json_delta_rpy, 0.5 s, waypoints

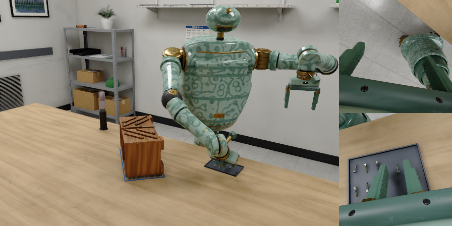R 477 -53 32, -53 50 -68, 68 73 1, 26. L 454 249 273, -1 0 -100, -34 -94 0, 100. Base. Camera 1535 -492 626, -94 15 -32, 16 99 2

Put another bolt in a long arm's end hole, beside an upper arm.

{"right": {"position": {"x": 0.0, "y": 0.3, "z": 0.3}, "rotation": {"roll": -0.1, "pitch": 0.0, "yaw": 0.0}, "grip": 0.21}, "left": {"position": {"x": 0.0, "y": -0.1, "z": 0.0}}, "base": {"forward": -0.1, "left": -0.1, "turn_left": 0.0}}
